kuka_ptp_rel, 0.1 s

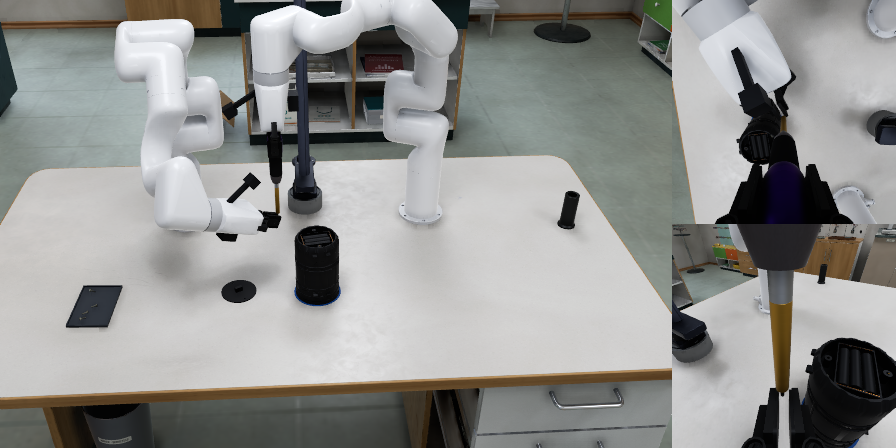R joints 12 6 -6 134 57 86 -143, 359 -91 190, -46 79 -41, 86 50 0, 8. L joints 22 4 34 87 -2 89 149, 345 -70 385, 0 0 -100, -100 -5 0, 35. Camera 1772 -24 1119, -83 5 -56, 6 100 0

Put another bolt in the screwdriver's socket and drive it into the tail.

R: PTP_REL {A1 -0.34, A2 0.02, A3 -0.29, A4 -0.41, A5 -0.46, A6 0.58, A7 0.08}
R: GRIP(9.0)
L: PTP_REL {A1 0.11, A2 0.17, A3 0.04, A4 -0.93, A5 -0.10, A6 0.79, A7 0.11}
L: GRIP(0.0)
